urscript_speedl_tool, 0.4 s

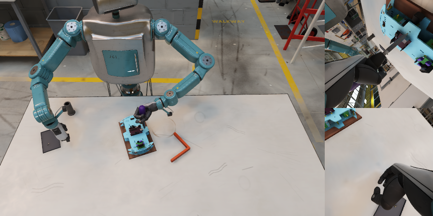R -534 1071 716, -9 81 58, 32 58 -75, 4, tips 18 33 106, 18 61 108, 6 44 74. L -140 965 703, -47 16 -87, 86 -14 -49, 0, tips 36 -63 103, 19 -35 71, 6 -34 70. Base. Camera 1148, -1 77 64, 100 1 0

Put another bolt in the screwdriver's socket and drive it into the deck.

speedl(in_tool([-0.052, 0.002, 0.008, 0.11, 0.12, 0.71]), a=5) # right
rq_move(244) # right
set_thumb([0.000, 0.000, 0.000]) # right
set_index([0.000, 0.000, 0.000]) # right
set_middle([0.000, 0.000, 0.000]) # right
speedl(in_tool([0.000, 0.000, 0.000, 0.00, 0.00, 0.00]), a=5) # left
rq_move(255) # left
set_thumb([0.000, 0.000, 0.000]) # left
set_index([0.000, 0.000, 0.000]) # left
set_middle([0.000, 0.000, 0.000]) # left
set_base([0.000, 0.000, 0.000])
